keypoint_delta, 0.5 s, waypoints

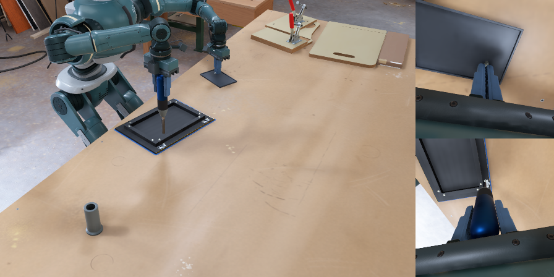R -136 765 1359, -1 100 -1, 78 0 -62, 35. L 63 976 1920, 0 100 0, -60 0 80, 2. Base. Camera 991, 1 58 82, 100 -2 0

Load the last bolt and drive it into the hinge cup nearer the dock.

R545458628527501478473501522 L505449465437478410435476421 B500500500
